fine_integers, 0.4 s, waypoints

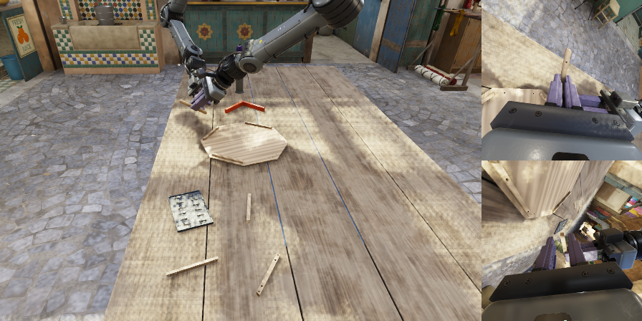R 313 -15 134, 57 71 -41, -30 64 71, 27. L 377 5 158, 31 -64 -70, -57 -72 40, 8. Base. Camera 1108 771 595, -67 -51 -54, -61 79 1
31278,-1520,13398,-145,21884,10982,2653,37674,477,15754,23764,-6326,6682,785,0,0,0

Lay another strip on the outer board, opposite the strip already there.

30612,-2296,13907,-148,21865,10998,2653,32511,11149,12530,27597,-3276,5299,0,-13,-1,2
